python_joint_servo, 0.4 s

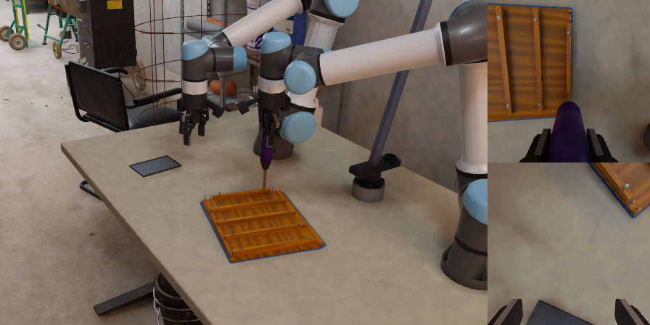R joints -12 -14 132 119 90 45, 423 -359 910, 0 0 -100, 84 54 0, 85. L joints 50 14 95 112 83 35, 307 -133 975, -7 -12 -99, -26 -96 13, 36. Camera 1157 989 1547, -51 -75 -43, -83 55 4
right.servo_j([-0.212, -0.249, 2.312, 2.070, 1.571, 0.790])
right.gripper.move(0.085)
left.servo_j([0.877, 0.241, 1.661, 1.949, 1.445, 0.613])
left.gripper.move(0.036)

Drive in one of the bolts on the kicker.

left.servo_j([0.878, 0.245, 1.668, 1.961, 1.448, 0.615])
left.gripper.move(0.026)
